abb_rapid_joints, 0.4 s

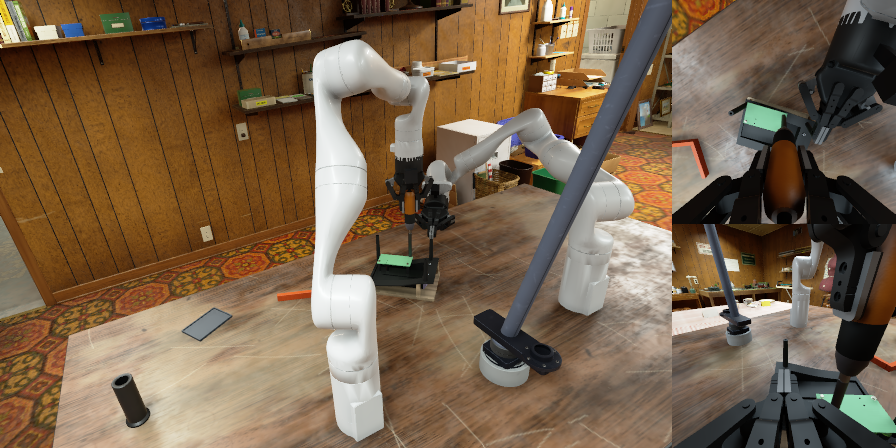R joints -29 81 -58 83 -5 82 120, 389 -118 140, -70 69 -21, 70 71 0, 0. L joints 35 36 -22 73 13 73 152, 421 -63 232, 0 0 -100, -49 -87 0, 30. Camera -446 567 708, 82 -37 -44, -45 -89 -9
T_ROB_R: MoveAbsJ [-28.5,81.0,-57.8,83.1,-5.4,81.7,119.5], vmax, fine, tool0;
T_ROB_R: g_MoveTo 0.0;
T_ROB_L: MoveAbsJ [35.1,35.7,-22.1,73.4,13.2,73.2,152.5], vmax, fine, tool0;
T_ROB_L: g_MoveTo 30.1;

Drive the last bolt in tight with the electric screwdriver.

T_ROB_R: MoveAbsJ [-28.5,81.0,-57.5,83.1,-5.0,81.2,119.6], vmax, fine, tool0;
T_ROB_L: MoveAbsJ [35.2,36.1,-22.1,73.9,13.4,72.4,152.2], vmax, fine, tool0;
T_ROB_L: g_MoveTo 0.2;
